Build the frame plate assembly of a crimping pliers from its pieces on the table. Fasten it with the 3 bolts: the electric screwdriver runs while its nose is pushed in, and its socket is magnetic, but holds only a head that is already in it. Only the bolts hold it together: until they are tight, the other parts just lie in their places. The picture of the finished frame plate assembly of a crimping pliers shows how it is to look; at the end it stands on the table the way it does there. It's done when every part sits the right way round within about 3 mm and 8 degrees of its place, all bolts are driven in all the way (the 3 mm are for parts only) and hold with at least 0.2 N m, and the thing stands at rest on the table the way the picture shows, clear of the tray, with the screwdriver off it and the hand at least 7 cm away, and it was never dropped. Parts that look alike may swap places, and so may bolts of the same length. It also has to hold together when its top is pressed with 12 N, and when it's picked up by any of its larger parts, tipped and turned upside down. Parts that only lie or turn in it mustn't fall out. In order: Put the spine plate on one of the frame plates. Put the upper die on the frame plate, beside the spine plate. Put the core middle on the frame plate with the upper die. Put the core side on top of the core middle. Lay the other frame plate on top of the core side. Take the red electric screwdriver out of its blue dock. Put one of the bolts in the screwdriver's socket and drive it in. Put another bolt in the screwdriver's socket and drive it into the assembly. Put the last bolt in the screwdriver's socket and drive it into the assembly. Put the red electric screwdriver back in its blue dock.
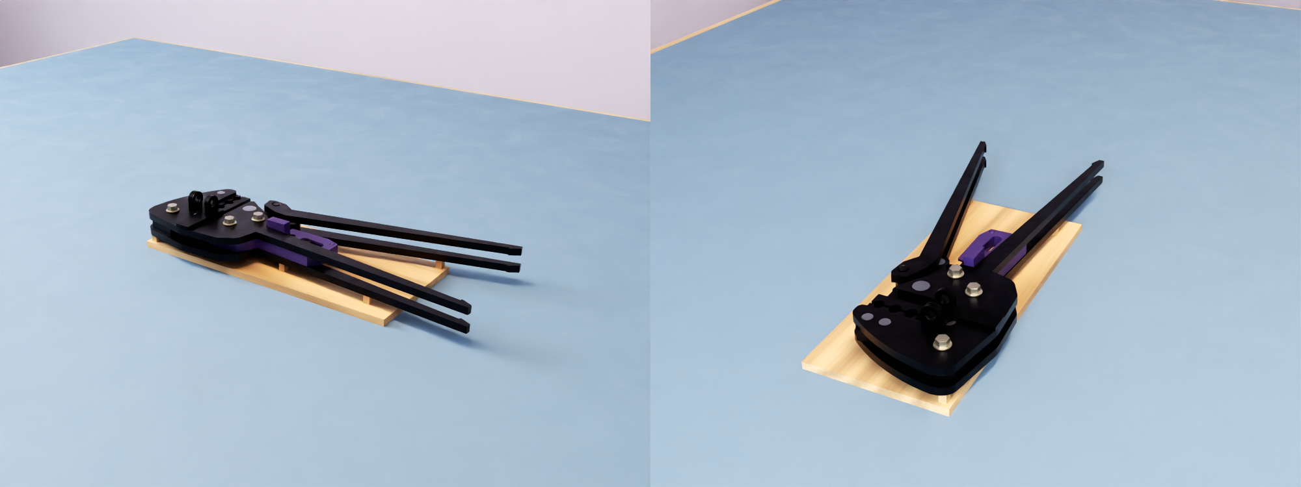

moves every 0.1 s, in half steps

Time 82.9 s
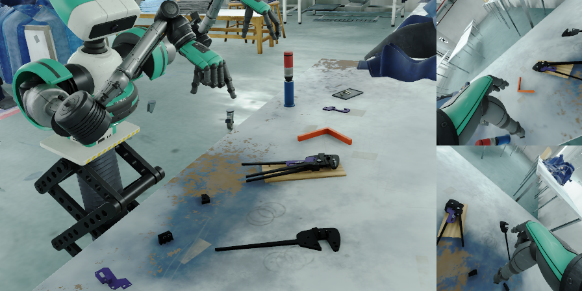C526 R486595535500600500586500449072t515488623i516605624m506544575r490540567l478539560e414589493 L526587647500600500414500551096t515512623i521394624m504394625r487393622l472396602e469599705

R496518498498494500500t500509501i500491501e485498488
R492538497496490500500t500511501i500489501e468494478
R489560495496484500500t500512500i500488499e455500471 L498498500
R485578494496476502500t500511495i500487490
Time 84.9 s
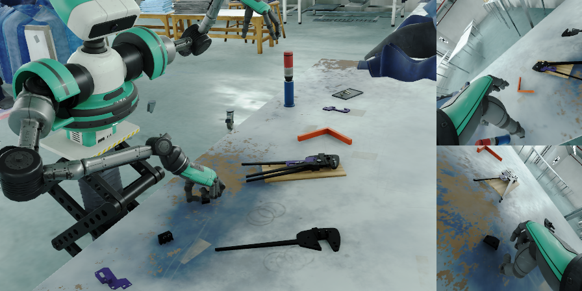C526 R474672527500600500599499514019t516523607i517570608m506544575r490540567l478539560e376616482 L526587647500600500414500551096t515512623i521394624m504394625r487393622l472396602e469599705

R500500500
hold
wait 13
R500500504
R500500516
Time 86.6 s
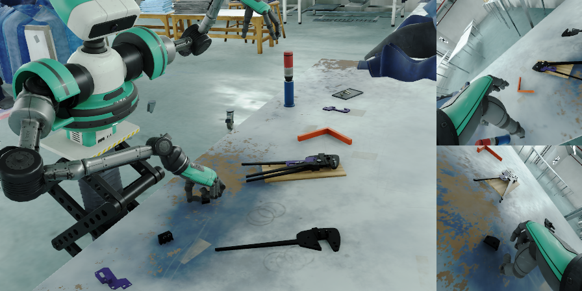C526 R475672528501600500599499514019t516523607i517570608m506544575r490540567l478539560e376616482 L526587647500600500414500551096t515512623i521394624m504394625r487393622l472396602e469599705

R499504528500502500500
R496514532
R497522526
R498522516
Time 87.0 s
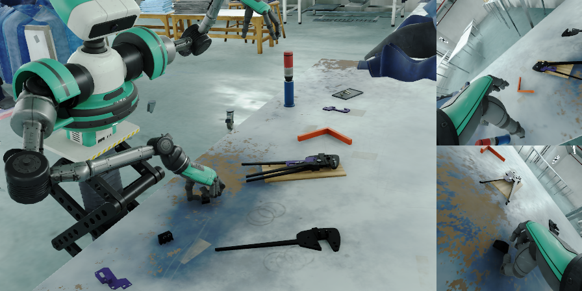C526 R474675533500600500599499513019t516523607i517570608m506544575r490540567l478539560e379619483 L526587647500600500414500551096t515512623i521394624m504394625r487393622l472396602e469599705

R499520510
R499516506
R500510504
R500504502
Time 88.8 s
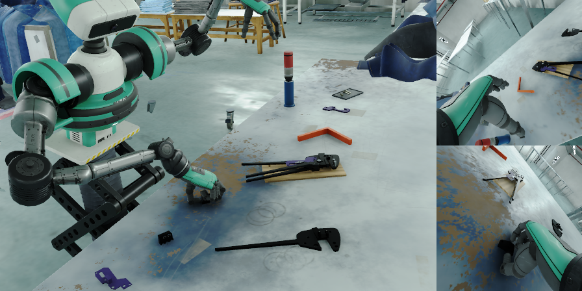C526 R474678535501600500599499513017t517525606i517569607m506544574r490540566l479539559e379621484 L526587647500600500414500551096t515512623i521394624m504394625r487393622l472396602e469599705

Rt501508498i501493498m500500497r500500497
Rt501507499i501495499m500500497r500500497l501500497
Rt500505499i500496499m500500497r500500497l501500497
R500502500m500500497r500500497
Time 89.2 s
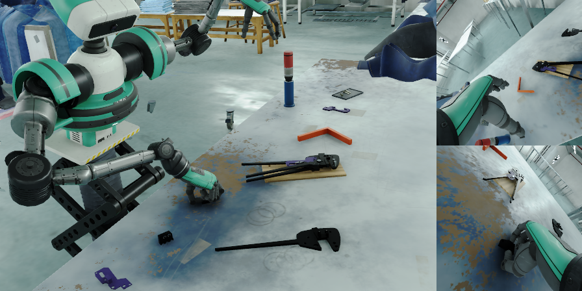C526 R474679535500600500599499513008t517531605i518564606m506544570r490540562l479539556e379621484 L526587647500600500414500551096t515512623i521394624m504394625r487393622l472396602e469599705

Rt501505499i501495499m500500497r500500497l500500498
R500504500t501506499i501494499m500500497r500500497l500500498
Rm500500497l500501498
Rt501507498i501494498m500500497r500501498l500501498
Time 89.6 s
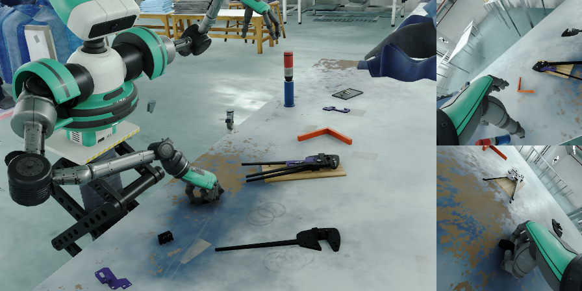C526 R474678535501600500599499513008t518531605i518564606m506544566r490539559l479540553e379621484 L526587647500600500414500551096t515512623i521394624m504394625r487393622l472396602e469599705

Rm500500497
Rm500501498r500501499l500501499
Rm500501498r499501499
Rl500501499
Rr500501499
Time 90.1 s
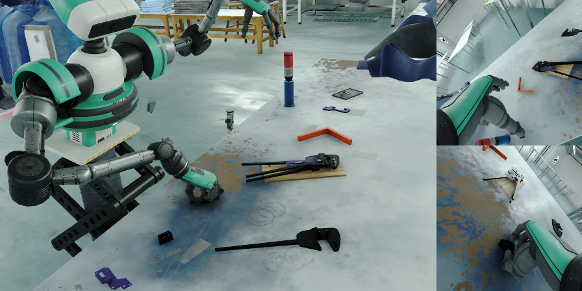C526 R474678535501600500599499513008t518531605i518564606m506545562r490541557l478541551e379621484 L526587647500600500414500551096t515512623i521394624m504394625r487393622l472396602e469599705

Rr500501499e498514504
Rr500502499
hold
hold
hold
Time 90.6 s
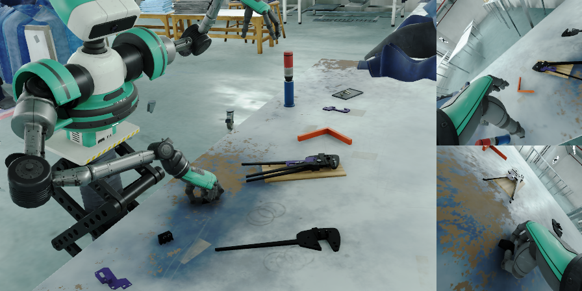C526 R474678535501600500599499513008t518531605i518564606m506545562r490543556l478541551e379622484 L526587647500600500414500551096t515512623i521394624m504394625r487393622l472396602e469599705

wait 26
Li499500500m500505500r500501500
Li497500500m500529496r500518501l500505503
Li496500500m501553477r501547490l503533506
Li495500500m502553460r502563461l507560489
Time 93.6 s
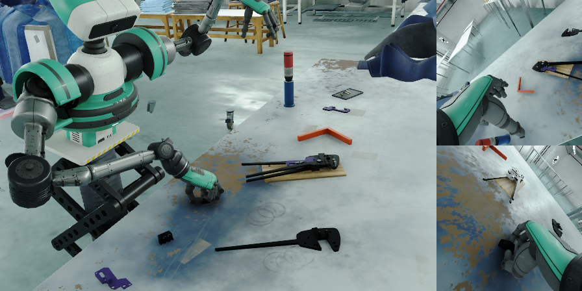C526 R474678535501600500599499513008t518531605i518564606m506545562r490543556l478541551e379622484 L526587647500600500414500551081t515512623i518395624m505437612r488428618l474417609e469599705

Lm502531455r502544450l507558460
Lm501511471r501518457l502530455
Lm500501489l501505469
Lm500501497r501501493l501499491
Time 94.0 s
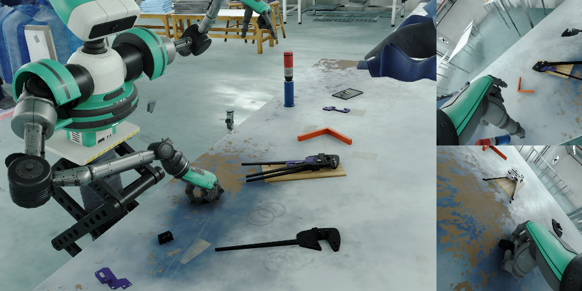C526 R474678535501600500599499513008t518531605i518564606m506545562r490543556l478541551e379622484 L526587647500600500414500551072t515512623i515395624m506456576r489460568l478461562e469599705

Lr501500498l501501497
Ll501500498
Lr500500499
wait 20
R500498500 Lt500497501i500502501
R498482500
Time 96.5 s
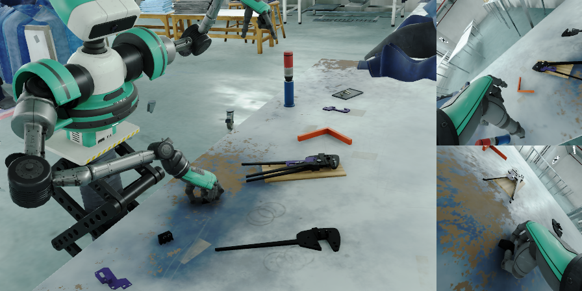C526 R474678535501600501599499513008t518531606i518564607m506545562r490543556l478541551e379622484 L526587647500600500414500551071t515512623i515395624m506457575r490460566l479461560e469599705

R502464500504502500500
R510452501512506501500t500507497i501493497
R516456502522510503500
R520466504530514505500
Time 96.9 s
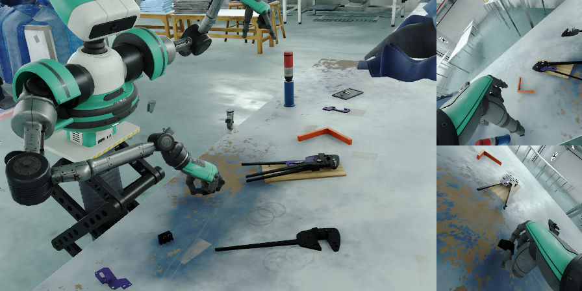C526 R476670535500600509600500509008t517531606i518564607m506545562r490543556l478541551e379620483 L526587647500600500414500551068t515509624i515397624m506457575r490460566l479461560e469599705

R522476504534516506500
R522482504534518504500
R520486502534518504500
R518488502534518504500
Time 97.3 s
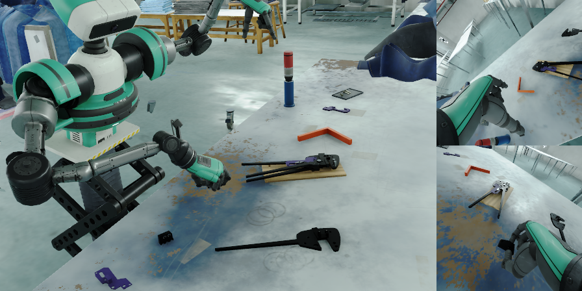C526 R480666537498594533600503496008t517531606i518564607m506545562r490543556l478541551e380620483 L526587647500600500414500551068t515509624i515397624m506457575r490460566l479461560e469599705

R518490502534516504500
R518490504534516504500
R520490504532518504500
R518492504532518504500
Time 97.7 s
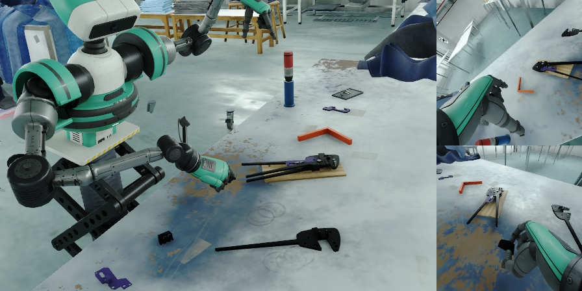C526 R484663539501583555599508485008t517531606i518564607m506545562r490543556l478541551e380622484 L526587647500600500414500551068t515509624i515397624m506457575r490460566l479461560e469599705

R518492504534516504500 L499504494498502500500
R518492504534516504500 L498510482494504501500
R516492504534518504500 L498522466487508505500
R516492504534518504500 L498534449481514508500
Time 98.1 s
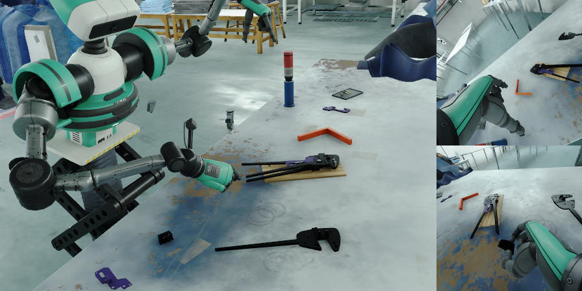C526 R488661540507568573596516476008t517531606i518564607m506545562r490543556l478541551e379625485 L526589643498600496416501554068t515509624i515397624m506457575r490460566l479461560e469601705

R517492506534516504500 L497544437477516509500
R519492506534516504500 L498548427473518509500
R517492506534516506500 L497550421471520509500t500495501i500505501
R518492504534518506500 L497550421471520509500t500489501i500510501
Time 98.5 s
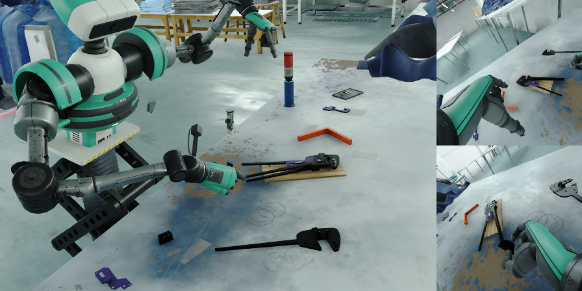C526 R492659542514548587592527470008t517531606i518564607m506545562r490543556l478541551e380629487 L525599627490597478423506564066t515508624i515398625m506457575r490460566l479461560e470608703

R517490506532518504500 L499552423469520508500t500488500i500512500
R517492508532516504500 L499554421469520510500t500491497i500511494
R519492508534516504500 L499554419469520510500t500492492i500511488
R519494508534518504500 L497554419471520509500t500490484i501511483
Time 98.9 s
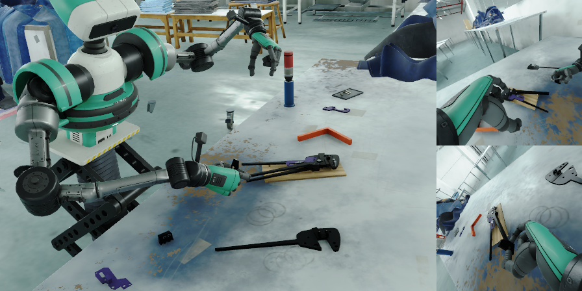C526 R497656543524526593587537467008t517531606i518564607m506545562r490543556l478541551e380633490 L524610610478589461433516572043t516494622i515415620m506457575r490460566l479461560e471616699

R517494510534518504500 L497556417471520509500t500490485i500503493
R517492508534518504500 L501556418469520508500t499496491i500503494
R519492508534516504500 L503556418469518508500t499499499i499501500
R519492510532516504500 L499556417469518510500t500495501i501507498m500500498r500500498l500500498
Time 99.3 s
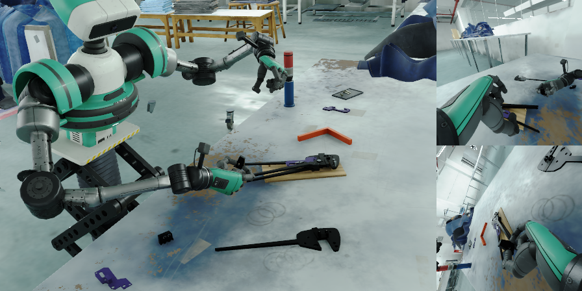C526 R501654545536504593581548467008t517531606i518564607m506545562r490543556l478541551e380637493 L524621592466577447443527577031t515486608i516422609m506457575r490460566l479461560e474629689

R517492510534518506500 L497554417471520511500t501488498i502511496m500500497r500500497l500500497
R515490510534518504500 L497554417471520509500t501487497i502512495m500500497r500500497
R515490512534516504500 L497554417471518509500t500503498i499495499m500500501r500500502l500500501
R515492512534516504500 L497554417471518509500r500500502
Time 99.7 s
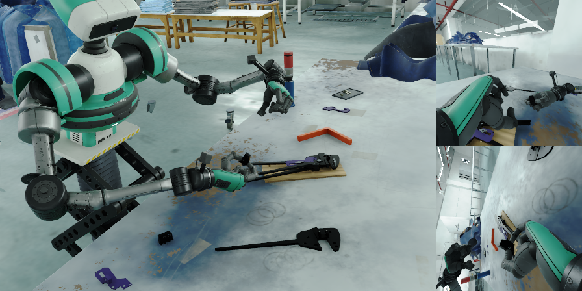C526 R505651547547483586575559471008t517531606i518564607m506545562r490543556l478541551e381641496 L523633574451562438452540578016t516475607i517431606m506457572r490460563l479461558e475642673

R517492512532516504500 L495552419471518509500t500509500
R517494510530516503500 L491550422473518507500r500500501
R515492510530514505500 L488546430479514506500
R513492510526514505500 L485538440485510504500
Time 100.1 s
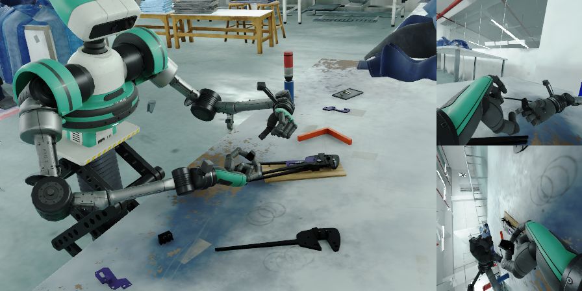C526 R509649549557466575570567477008t517531606i518564607m506545562r490543556l478541551e383643498 L521643557440546435459552575029t516484607i516422607m506457574r490460566l479461559e474649654

R511492511520510502500e524468481 L481530454492504503500
R509492511516508502500e531452473 L478522467
R506498505512506501500t501507498e529450473 L482516480
L491504491
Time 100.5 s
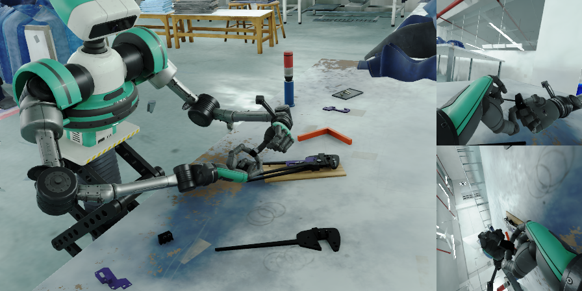C526 R511647550562458566568571481008t517531606i518564607m506545562r490543556l478541551e389634493 L517648549438543434460555574030t516484607i516422607m506457574r490460566l479461559e472651648

hold
R498500498500500502500
hold
R500498500t501507497
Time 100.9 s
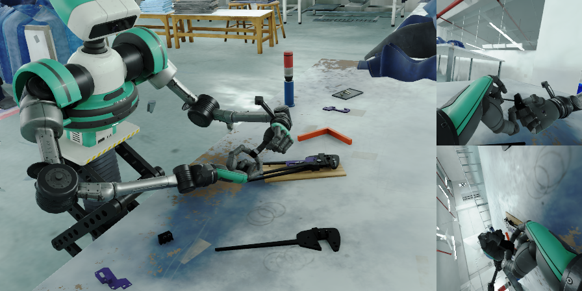C526 R511648550563458565567572481008t517532606i518564607m506545562r490543556l478541551e389632492 L516648549438543434460554574030t516484607i516422607m506457574r490460566l479461559e472651648

L500500500
hold
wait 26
L491500495
L479502488498498502500
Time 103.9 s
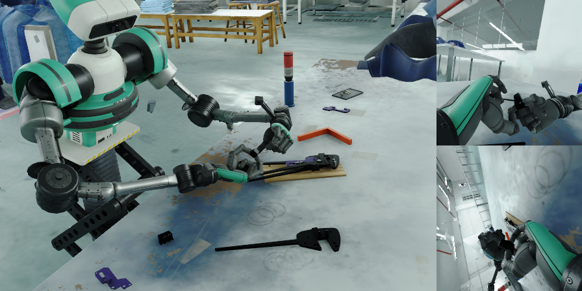C526 R511648550563458565567572481008t518532606i518564607m506545562r490543556l478541551e389632492 L516648549438543434460554574030t516484607i516422607m506457574r490460566l479461559e472651648

L474504485498496502500
L473502487
L479500488
L487500490
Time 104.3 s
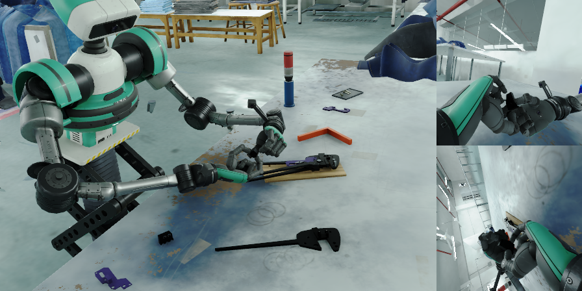C526 R511648550563458565567571481008t518532606i518564607m506545562r490543556l478541551e389632492 L511649546439542433458555572030t516484607i516422607m506457574r490460566l479461559e468654648

Rt500507497 L493500495
L496500498
hold
hold
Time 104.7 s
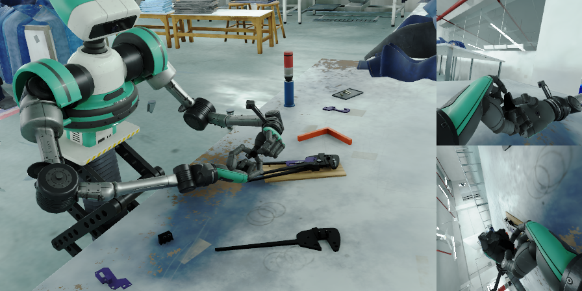C526 R511648550563458565567571481008t517532606i518564607m506545562r490543556l478541551e389632492 L510649545439542433458555572030t516484607i516422607m506457574r490460566l479461559e468654648

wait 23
Lt500497500i500502500
Li500503500r500500499
Lt501494499i501506499m500500497r500500498l500499498
Lt501490497i502510497r500500497l501500497
Lt501491497i501509497m500500497r500500497l501500497
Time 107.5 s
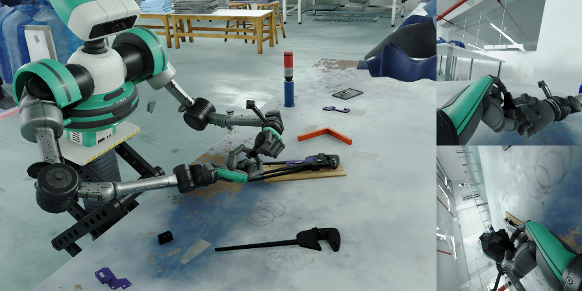C526 R511648550563458565567571481008t517532606i518564607m506545562r490543556l478541551e389632492 L510649545439542433458555572020t516477606i517429606m506457571r490460564l479461557e468654648

Rt501507497 Lt500502500i499498501m500500503r500500502l500500502
Lt500501501i500502501m500500503l500500502
Lt500497500i501505500m500500499r499499500l500499500
Lt500493498i501509497r500500497l501500497
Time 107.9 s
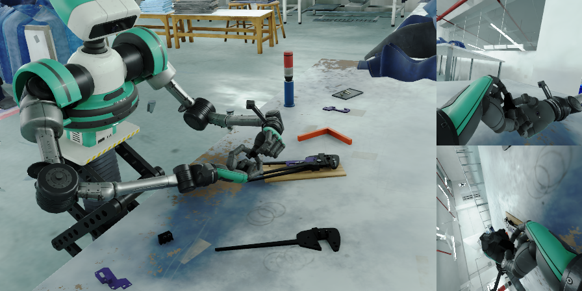C526 R511648550563458565567572481008t517532606i518564607m506545562r490543556l478541551e389632492 L510649545439542433458555572020t516478606i517429607m506457572r490460564l479460558e468654648

Lr500500497
Lt501491498i501510497m500500497r500500497l500500498
Lm500500497r500500497l500500498
Lt501491498m500500497l500500498
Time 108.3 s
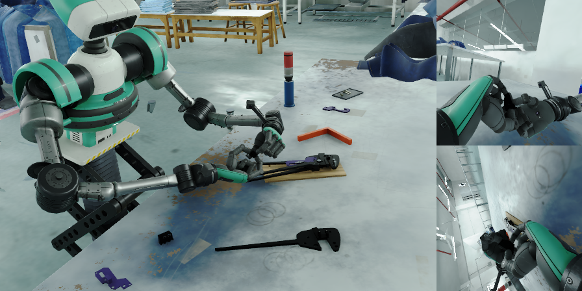C526 R511648550563458565567572481008t517532606i518564607m506545562r490543556l478541551e389632492 L510649545439542433458555572019t516477606i517430607m506457568r490460560l479460555e468654648

Lm500500497r500500497l500499498
Lm500500497l500499498
Lm500500497r500499498l500499498
Lr500499498l500499498
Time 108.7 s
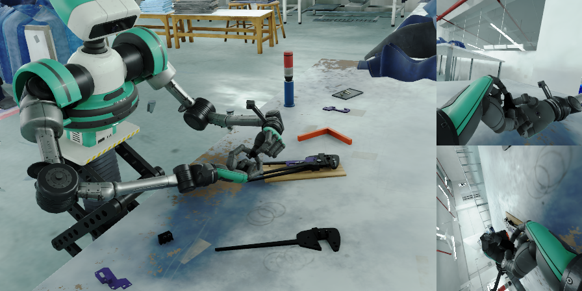C526 R511648550563458565567572481008t517532606i518564607m506545562r490543556l478541551e389632492 L510649545439542433458555572019t516477606i517430607m506457564r491459558l478459552e468654648

Lm500499498
Lr499499499l500499499
Lm500499499r499498499
hold
Rt500505498i501494498
Rt500502499i500498499
Rt500499500i500501500
Rt500499500
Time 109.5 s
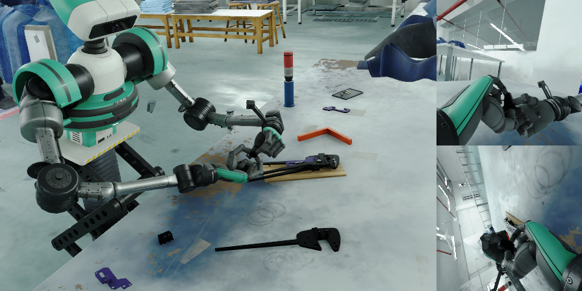C526 R511648550563458565567572481010t517530606i518565607m506545562r490543556l478541551e389632492 L510649545439542433458555572019t516477606i517430607m506455563r490458556l478458551e468654648

Rt500498501i500502500
Rt500497501i500502500
Rt499494501i499505500m500500501r500500501l500500501
Rt499494501m500499505r500498504l500499503
Rt500496499m500499506r500499503l501497504
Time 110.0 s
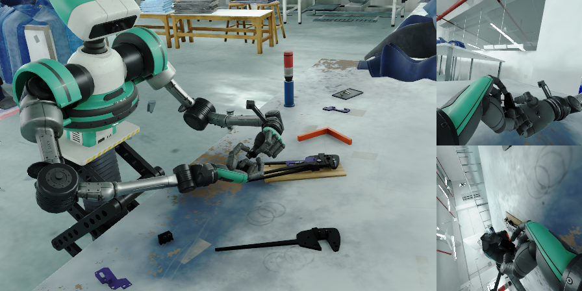C526 R511648550563458565567571481018t516524607i517570607m506544565r490542558l478541553e389632492 L510649545439542433458555572019t516477606i517430607m506455563r490458556l478458551e468654648

Rm500500506r500498506l501498505
Rt500500499m500500506l500499503
Rm500500505r500500504l500500502
R498500500m500499504r500500502l500500502
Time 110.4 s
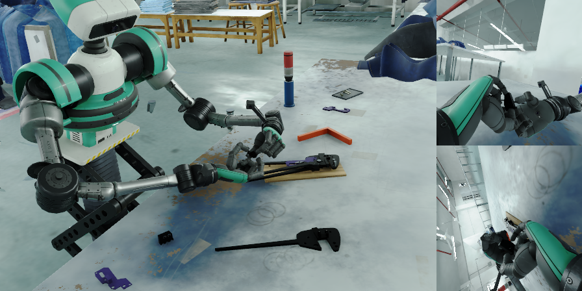C526 R511648550563458565567571481019t517524606i517571607m506544573r490541564l478539557e389632492 L510649545439542433458555572019t516477606i517430607m506455563r490458556l478458551e468654648

R493504495r500500502
R485508486m500500501r500500502l500500502e482506498
R476514477r500500502
R473516471l500500501
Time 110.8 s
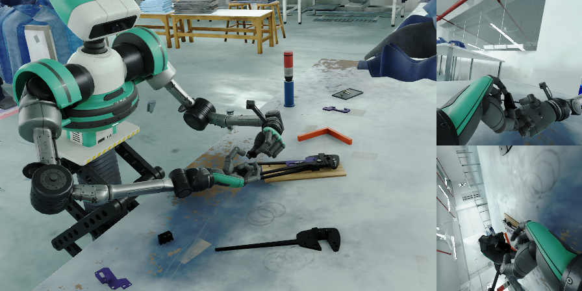C526 R508650546563458565567571481018t517524606i517571607m506544574r490541566l478539559e386632491 L510649545439542433458555572019t516477606i517430607m506455563r490458556l478458551e468654648

R475516473
R480512478
R489506487 Li502510496
R496500496
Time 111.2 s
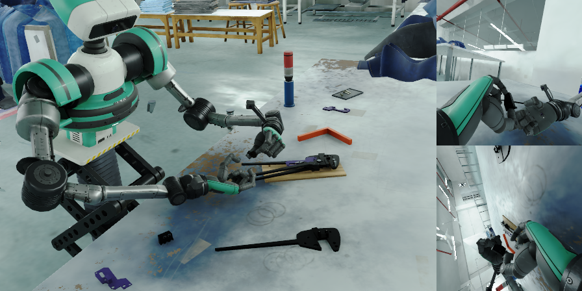C526 R505652542563458565567571482018t517524606i517571607m506544574r490540566l478539559e384628488 L510649545439542433458555572019t516477606i517430607m506455563r490458556l478458551e468654648

hold
hold
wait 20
R493494493
R486486482
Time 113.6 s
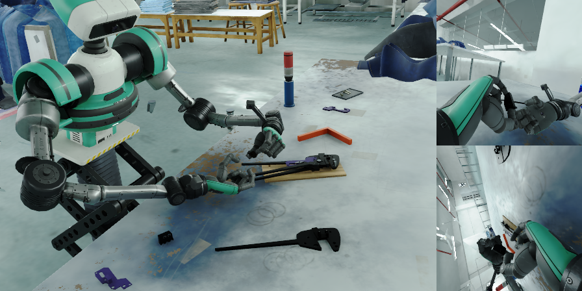C526 R504651541563458565567571482018t517524606i517571607m506544574r490540566l478539559e383627487 L510649545439542433458555572019t516477606i517430607m506455563r490458556l478458551e468654648

R478474467
R471466454
R468462446
R466460444
